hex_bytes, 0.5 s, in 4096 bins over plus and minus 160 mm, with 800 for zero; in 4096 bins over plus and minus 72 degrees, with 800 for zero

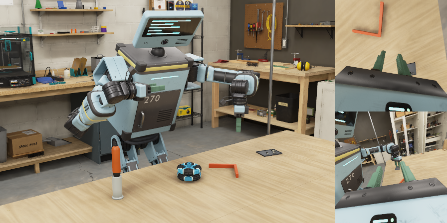R -44 273 1669, 80 0 60, 60 0 -80, 50. L 338 525 1926, -1 100 0, 13 0 99, 32. Base. Camera 707, 0 22 98, 100 1 0

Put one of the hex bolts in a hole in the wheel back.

8008008008008008008C94A5A839937FB802998BC8800800800
